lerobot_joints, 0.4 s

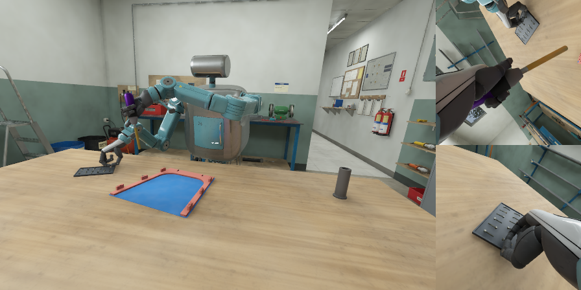R joints 32 12 -6 108 -7 -89 55, 592 -288 5, 21 19 -96, 70 -71 1, 0, tips 18 40 106, 19 53 108, 7 45 63. L joints 100 6 -74 83 39 -57 -42, 678 -93 272, 94 8 -34, 2 96 27, 0, tips 66 -95 79, 21 -30 77, 5 -27 63. Torso joints 189. Base. Camera 1193 523 353, -89 -39 -24, -41 91 4
{"right_j1.pos": 31.8, "right_j2.pos": 11.8, "right_j3.pos": -5.7, "right_j4.pos": 108.0, "right_j5.pos": -6.9, "right_j6.pos": -89.1, "right_j7.pos": 54.9, "right_grip.pos": 0, "right_thumb_x.pos": 17.9, "right_thumb_y.pos": 39.8, "right_thumb_z.pos": 105.7, "right_index_x.pos": 19.0, "right_index_y.pos": 52.6, "right_index_z.pos": 107.6, "right_middle_x.pos": 6.7, "right_middle_y.pos": 44.9, "right_middle_z.pos": 62.9, "left_j1.pos": 99.6, "left_j2.pos": 5.6, "left_j3.pos": -73.7, "left_j4.pos": 82.7, "left_j5.pos": 39.4, "left_j6.pos": -57.0, "left_j7.pos": -42.2, "left_grip.pos": 0, "left_thumb_x.pos": 65.5, "left_thumb_y.pos": -95.5, "left_thumb_z.pos": 79.3, "left_index_x.pos": 21.2, "left_index_y.pos": -30.5, "left_index_z.pos": 76.7, "left_middle_x.pos": 5.4, "left_middle_y.pos": -27.1, "left_middle_z.pos": 62.9, "t1.pos": 188.6, "forward.pos": 0.0, "left.pos": 0.0, "turn_left.pos": 0.0}

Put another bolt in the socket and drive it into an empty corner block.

{"right_j1.pos": 32.5, "right_j2.pos": 12.4, "right_j3.pos": -6.0, "right_j4.pos": 108.7, "right_j5.pos": -6.3, "right_j6.pos": -90.4, "right_j7.pos": 55.1, "right_grip.pos": 0, "right_thumb_x.pos": 18.7, "right_thumb_y.pos": 45.0, "right_thumb_z.pos": 103.0, "right_index_x.pos": 20.0, "right_index_y.pos": 48.2, "right_index_z.pos": 105.4, "right_middle_x.pos": 6.7, "right_middle_y.pos": 45.0, "right_middle_z.pos": 63.0, "left_j1.pos": 99.6, "left_j2.pos": 5.6, "left_j3.pos": -73.7, "left_j4.pos": 82.6, "left_j5.pos": 39.7, "left_j6.pos": -57.1, "left_j7.pos": -42.3, "left_grip.pos": 0, "left_thumb_x.pos": 64.6, "left_thumb_y.pos": -95.4, "left_thumb_z.pos": 80.1, "left_index_x.pos": 21.1, "left_index_y.pos": -31.1, "left_index_z.pos": 69.4, "left_middle_x.pos": 5.5, "left_middle_y.pos": -32.3, "left_middle_z.pos": 57.4, "t1.pos": 189.4, "forward.pos": 0.0, "left.pos": 0.0, "turn_left.pos": 0.0}
